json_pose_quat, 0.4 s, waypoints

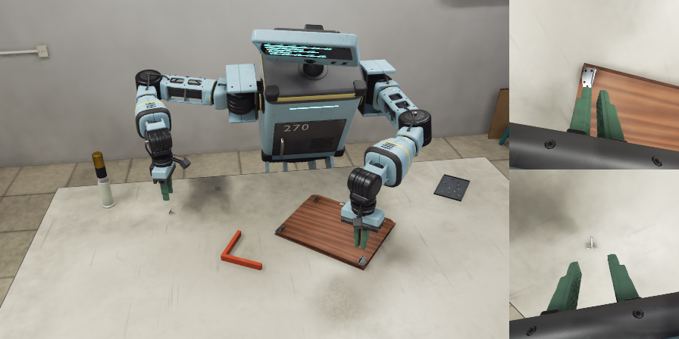R 306 -524 87, 1 0 -100, 98 -19 0, 35. L 630 59 79, 3 3 -100, -62 -78 -4, 9. Base. Camera 1675 -310 995, -85 5 -52, 8 100 -3
{"right": {"position": [0.306, -0.524, 0.087], "rotation": [0.000, 0.773, 0.635, 0.003], "gripper": 0.035}, "left": {"position": [0.630, 0.059, 0.079], "rotation": [0.019, -0.943, 0.331, -0.009], "gripper": 0.009}, "base": [0.000, 0.000, 0.000]}

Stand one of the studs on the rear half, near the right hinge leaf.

{"right": {"position": [0.296, -0.534, 0.059], "rotation": [0.001, 0.814, 0.580, 0.001]}}
